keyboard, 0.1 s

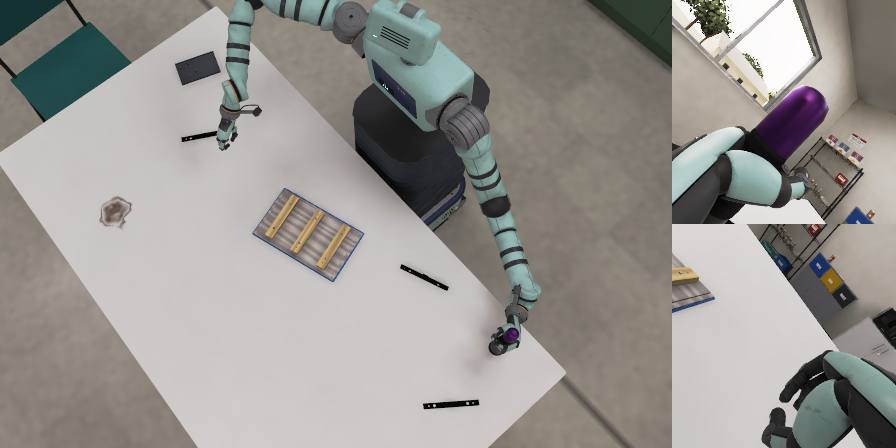R -426 1782 940, 0 100 0, -58 0 -82, 3, tips 15 28 90, 15 51 92, 6 37 62. L 355 1744 274, -91 -12 -41, -42 13 90, 0, tips 29 -39 98, 17 -31 80, 4 -30 72. Base. Camera 1909, -4 94 34, 100 5 0

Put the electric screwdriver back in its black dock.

L> z70 thumb -1 2 0 index 0 -8 -2 middle 0 -16 0
